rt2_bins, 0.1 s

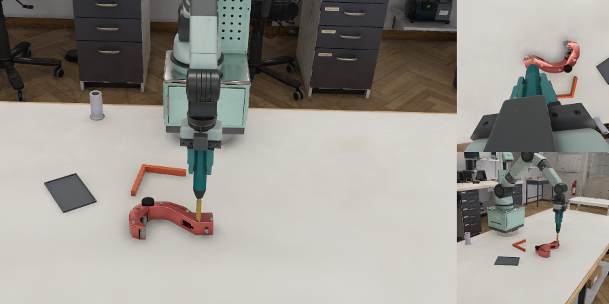R 504 -18 216, 1 0 -100, -7 -100 0, 32. Camera 1730 -38 1091, -83 6 -56, 4 100 5

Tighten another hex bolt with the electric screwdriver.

0 128 128 128 128 128 128 255
